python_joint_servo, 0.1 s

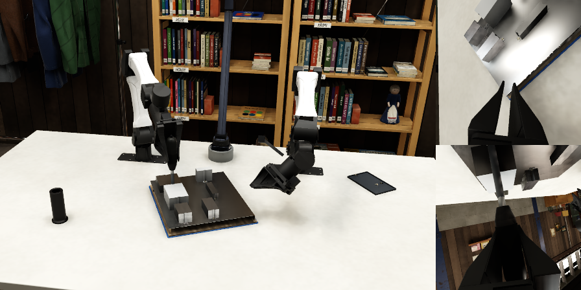R joints 31 -21 134 3 90 0, 381 -106 162, 77 46 -44, -51 86 1, 32. L joints 0 12 111 40 49 61, 402 157 104, 21 -65 -73, -74 37 -56, 14. Camera 1689 208 791, -91 -12 -40, -14 99 2
right.servo_j([0.542, -0.364, 2.344, 0.045, 1.570, 0.006])
right.gripper.move(0.032)
left.servo_j([0.008, 0.204, 1.941, 0.703, 0.859, 1.064])
left.gripper.move(0.014)

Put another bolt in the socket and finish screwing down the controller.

right.servo_j([0.542, -0.363, 2.349, 0.040, 1.571, 0.006])
right.gripper.move(0.022)
left.servo_j([-0.087, 0.202, 1.940, 0.749, 0.901, 0.881])
